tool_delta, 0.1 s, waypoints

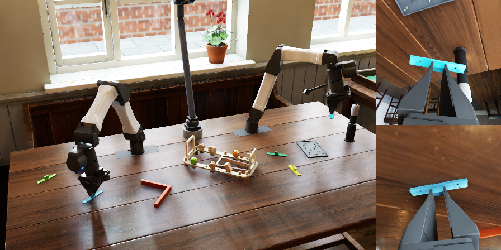R -380 929 1310, 17 98 -12, 59 0 81, 17. L 652 773 1718, 28 95 -14, 35 3 94, 17. Camera 952, 0 44 90, 100 1 0

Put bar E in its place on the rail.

R500500500499500498499 L510440499506500541498
